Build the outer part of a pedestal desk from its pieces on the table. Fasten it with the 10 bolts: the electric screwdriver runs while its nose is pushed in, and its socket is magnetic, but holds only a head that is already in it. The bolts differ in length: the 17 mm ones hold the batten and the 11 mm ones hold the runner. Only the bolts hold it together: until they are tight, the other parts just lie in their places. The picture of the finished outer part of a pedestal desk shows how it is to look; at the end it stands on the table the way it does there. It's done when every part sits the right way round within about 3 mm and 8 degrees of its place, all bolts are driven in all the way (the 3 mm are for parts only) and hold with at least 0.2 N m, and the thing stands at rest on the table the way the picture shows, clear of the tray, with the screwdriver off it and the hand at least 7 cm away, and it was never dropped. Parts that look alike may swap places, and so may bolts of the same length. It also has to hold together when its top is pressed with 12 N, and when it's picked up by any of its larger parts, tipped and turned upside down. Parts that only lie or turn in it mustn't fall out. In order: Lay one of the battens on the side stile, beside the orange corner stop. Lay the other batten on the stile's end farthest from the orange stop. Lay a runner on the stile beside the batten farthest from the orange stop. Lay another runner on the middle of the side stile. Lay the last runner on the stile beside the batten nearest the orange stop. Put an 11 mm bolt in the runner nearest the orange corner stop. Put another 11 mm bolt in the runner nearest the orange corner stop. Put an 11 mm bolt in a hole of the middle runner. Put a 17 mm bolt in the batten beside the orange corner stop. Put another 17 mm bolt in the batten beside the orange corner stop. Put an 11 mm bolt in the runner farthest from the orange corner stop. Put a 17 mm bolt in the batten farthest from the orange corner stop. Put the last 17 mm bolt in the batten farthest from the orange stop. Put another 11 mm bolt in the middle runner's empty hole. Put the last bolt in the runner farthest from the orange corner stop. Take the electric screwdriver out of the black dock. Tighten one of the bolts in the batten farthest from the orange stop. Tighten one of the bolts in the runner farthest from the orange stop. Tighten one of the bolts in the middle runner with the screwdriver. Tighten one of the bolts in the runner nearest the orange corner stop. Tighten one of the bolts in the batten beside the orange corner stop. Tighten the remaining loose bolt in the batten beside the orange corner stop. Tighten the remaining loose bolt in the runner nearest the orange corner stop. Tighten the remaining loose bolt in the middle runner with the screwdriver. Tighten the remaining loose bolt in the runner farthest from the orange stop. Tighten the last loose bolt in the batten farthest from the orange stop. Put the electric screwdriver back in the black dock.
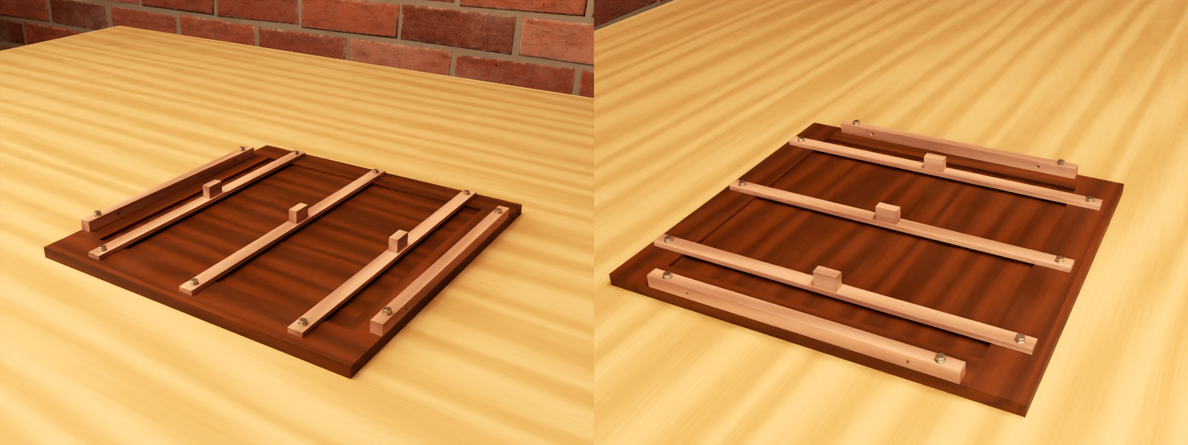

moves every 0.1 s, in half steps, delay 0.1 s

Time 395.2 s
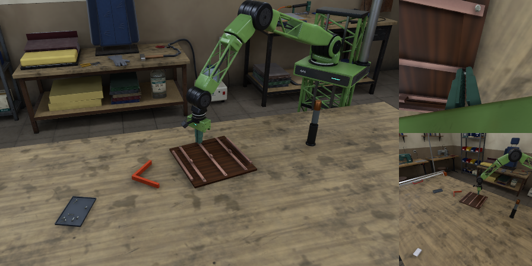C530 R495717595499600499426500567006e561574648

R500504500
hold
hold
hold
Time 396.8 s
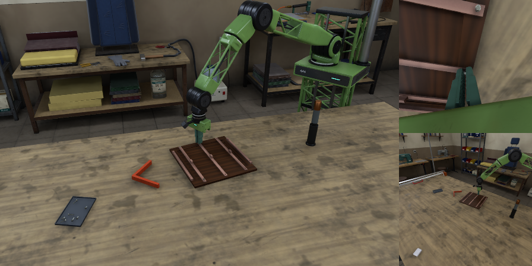C530 R495717595499600499426500567006e561574648

hold
hold
hold
hold
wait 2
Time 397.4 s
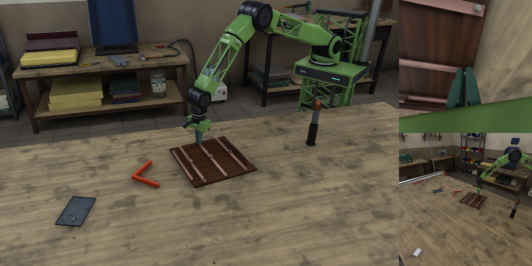C530 R495717595499600499426500567006e561574648

hold
hold
R500500500500500500514
R500498500500500500505
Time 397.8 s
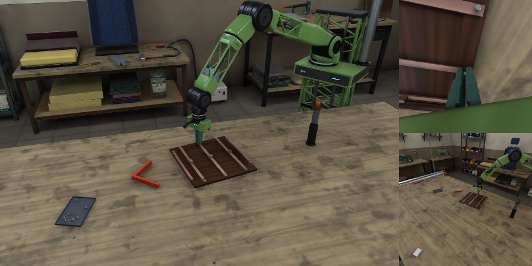C530 R495717595499600499426500567006e561574648

hold
hold
hold
R500496500
R500492500500500500509
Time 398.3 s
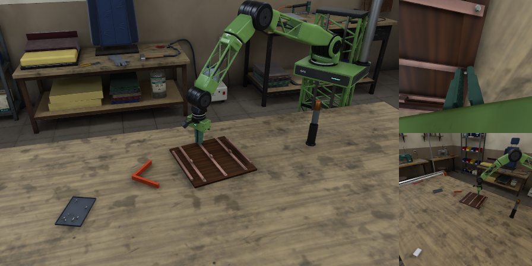C530 R495717595499600499426500567011e561574648

R501482502
R504478505500500500511
R504478505
R503486503
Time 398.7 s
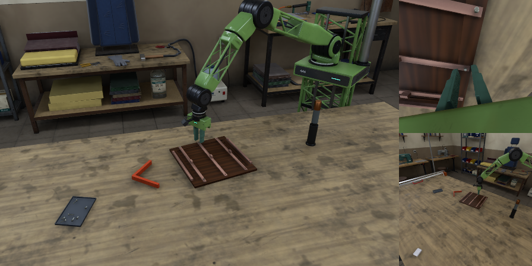C530 R495714596499600499426500567026e561571649

R501492502
hold
hold
hold
